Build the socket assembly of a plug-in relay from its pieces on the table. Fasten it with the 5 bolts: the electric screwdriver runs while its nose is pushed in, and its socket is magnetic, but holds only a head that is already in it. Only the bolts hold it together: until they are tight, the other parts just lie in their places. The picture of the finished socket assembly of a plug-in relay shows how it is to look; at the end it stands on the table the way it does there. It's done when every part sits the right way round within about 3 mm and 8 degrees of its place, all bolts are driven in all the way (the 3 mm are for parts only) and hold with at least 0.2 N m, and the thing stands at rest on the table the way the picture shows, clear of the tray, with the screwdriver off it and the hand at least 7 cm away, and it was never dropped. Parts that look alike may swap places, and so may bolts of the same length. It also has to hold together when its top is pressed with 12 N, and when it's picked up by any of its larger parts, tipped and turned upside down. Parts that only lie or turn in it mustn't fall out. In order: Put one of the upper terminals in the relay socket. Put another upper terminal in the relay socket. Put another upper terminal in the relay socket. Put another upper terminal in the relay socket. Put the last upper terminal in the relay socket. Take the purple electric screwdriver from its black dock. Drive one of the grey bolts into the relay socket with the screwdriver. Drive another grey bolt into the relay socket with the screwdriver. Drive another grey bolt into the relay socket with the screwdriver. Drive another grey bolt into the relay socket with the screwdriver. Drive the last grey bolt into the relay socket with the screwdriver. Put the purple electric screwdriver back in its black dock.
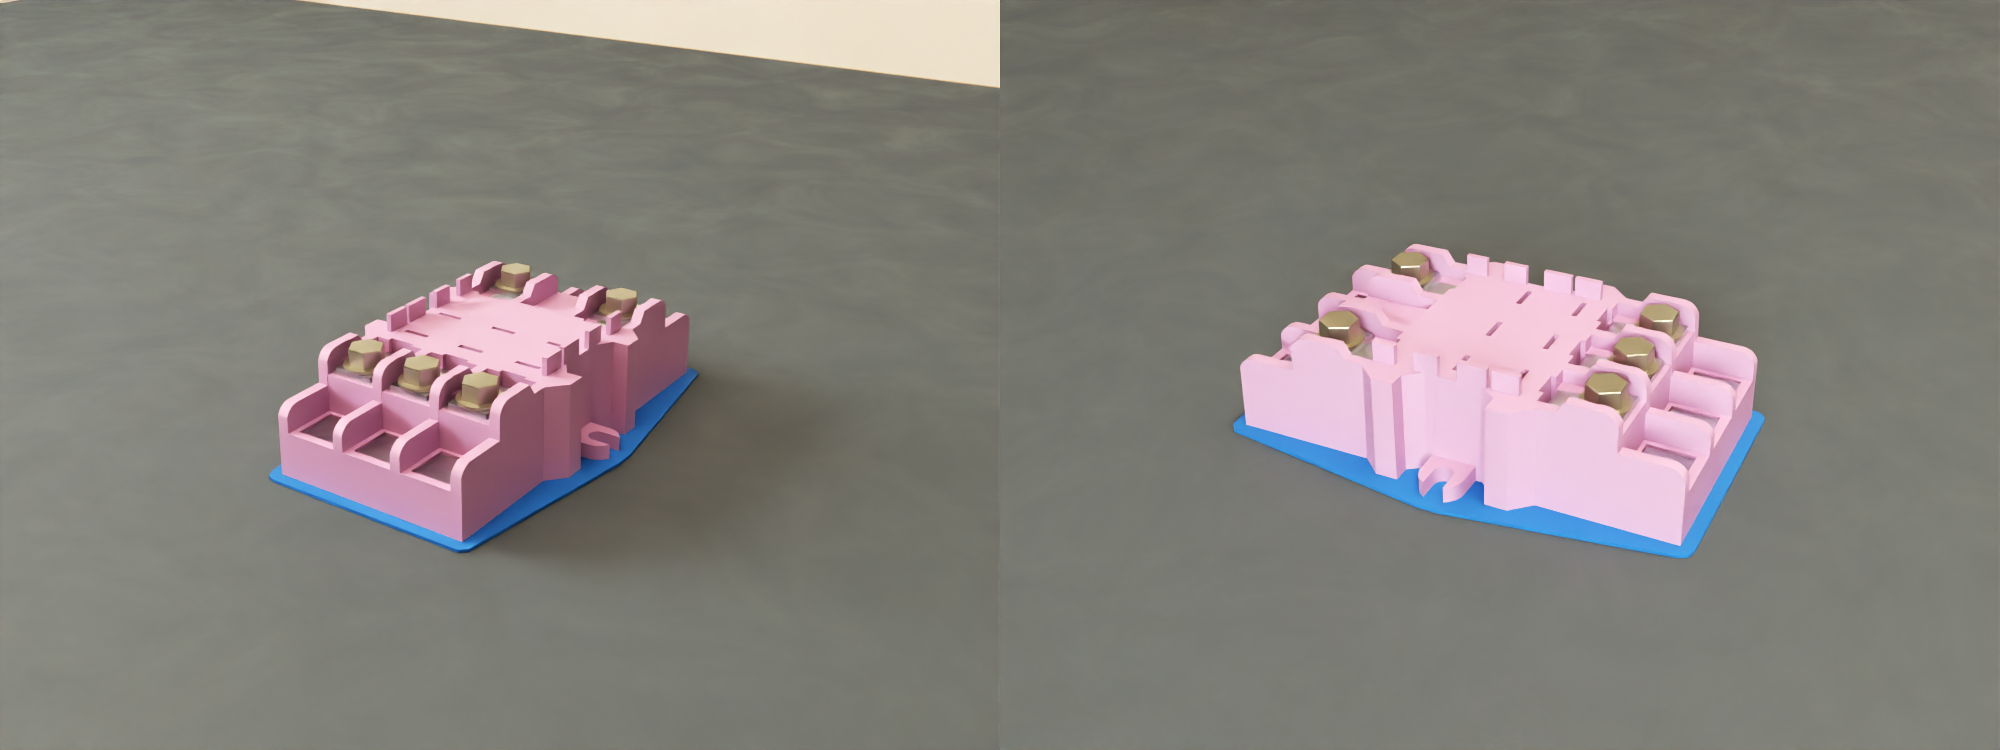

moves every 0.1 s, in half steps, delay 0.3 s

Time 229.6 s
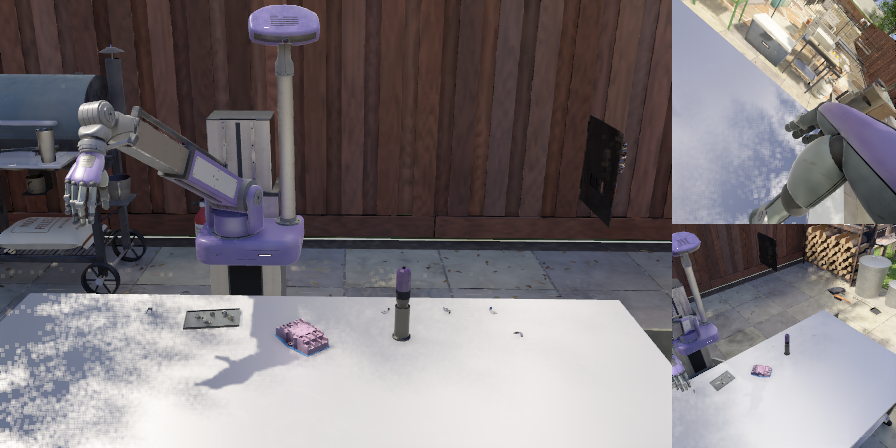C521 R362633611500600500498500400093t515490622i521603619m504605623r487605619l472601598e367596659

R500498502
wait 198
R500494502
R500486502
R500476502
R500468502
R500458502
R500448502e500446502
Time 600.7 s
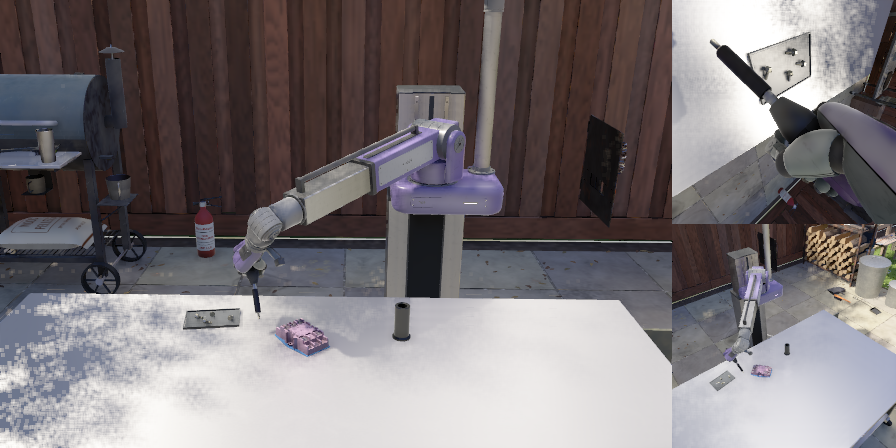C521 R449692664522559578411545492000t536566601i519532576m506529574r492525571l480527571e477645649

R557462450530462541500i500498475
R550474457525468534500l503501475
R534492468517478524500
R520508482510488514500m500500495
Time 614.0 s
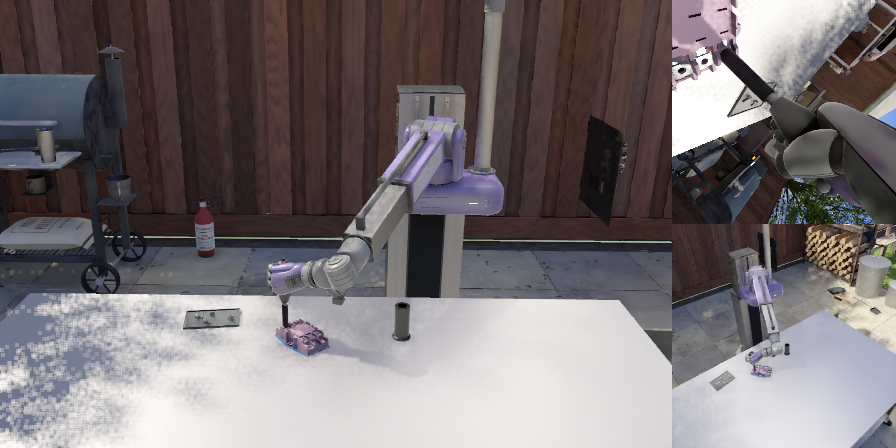C521 R461687642464515592412528461000t536565602i519531576m506529574r492525570l479527571e513662628

R503500499
R503496499
R502494497
R502492497t498508495
R501492498
R501488498
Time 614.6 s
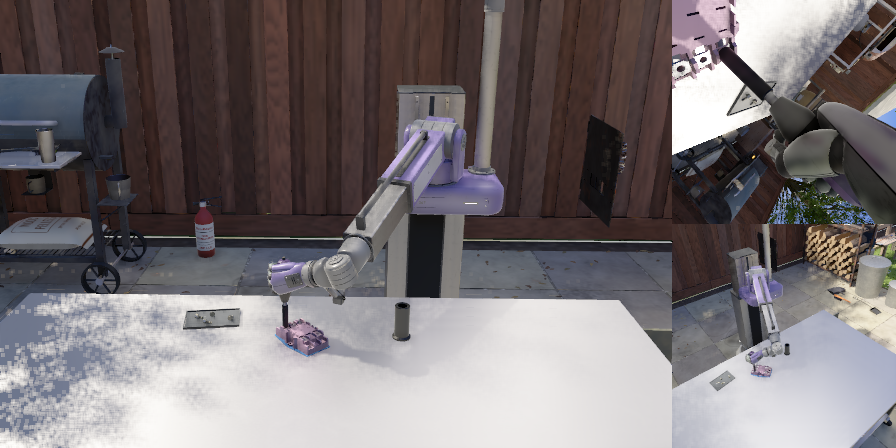C521 R462687641464515592412528461000t536565602i519531576m506529574r492525570l479527571e513662628

R501484498m500500496
R502480501i500499476
R502480501
R502480501
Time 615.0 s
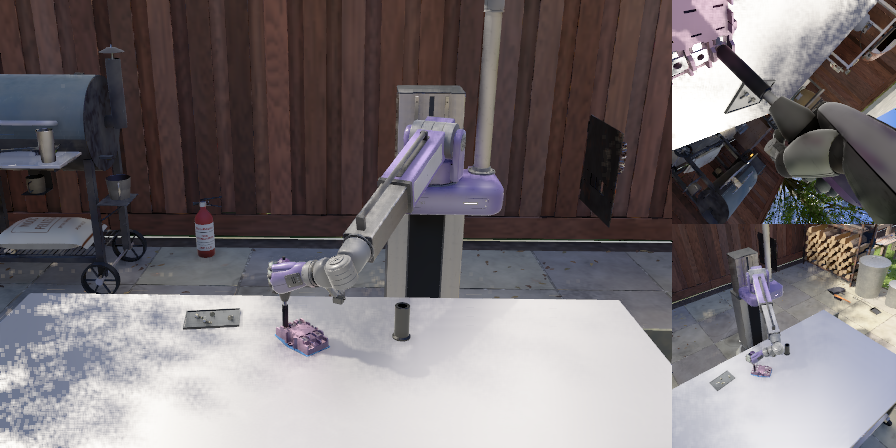C521 R462685641464513592412528462000t536565602i519531576m506529574r492525570l479527571e513662628

R502482501
R500488503
R499492502
R499496502
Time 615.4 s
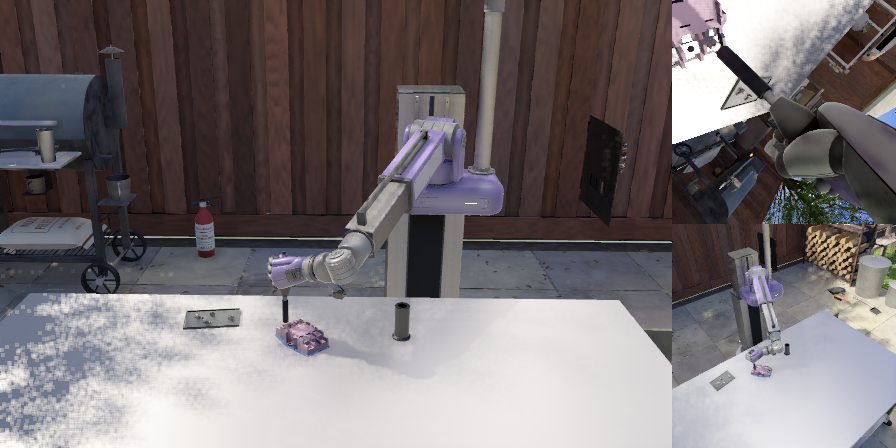C521 R462682640464513592412528461000t536565602i519532576m505529574r492525570l479527571e514659627

hold
hold
hold
hold
Rr499502481
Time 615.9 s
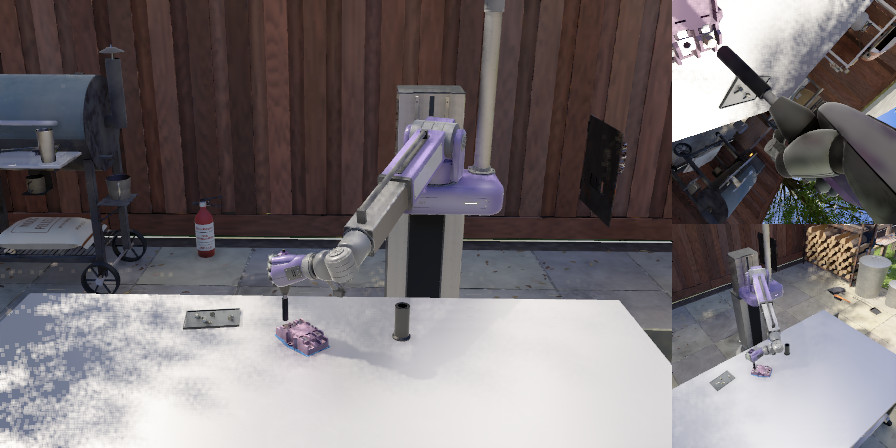C521 R462681640464513592412528462000t536565602i519532576m505529574r492525570l479527571e513657627

Rm500499495
hold
hold
hold
Ri500499476r500502481
hold
hold
Rm500500495
hold
Rr501503481
hold
hold
hold
hold
hold
Rr500502481
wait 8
Rr499502481
hold
hold
hold
Rm501499496
hold
Rr500502481
hold
hold
Rm500500495
Rr501503481
hold
hold
hold
Rt497508495
hold
Rr500502481
hold
B500497500
B499487501
B497472501
Rm499500495 B496458502
B495447502
B494441502
